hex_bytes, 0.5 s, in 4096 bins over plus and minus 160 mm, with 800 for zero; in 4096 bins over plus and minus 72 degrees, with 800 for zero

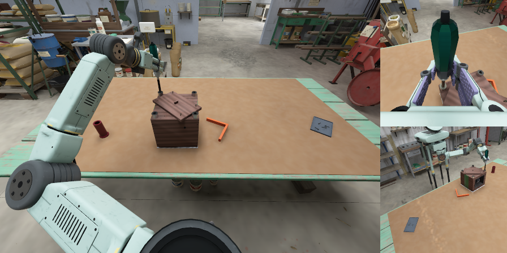R -147 232 636, 31 48 82, 94 0 -35, 28. Base. Head 0 43. Camera 565, 0 68 73, 100 0 0

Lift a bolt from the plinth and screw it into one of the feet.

7E3810817800800800FFF800800800800800
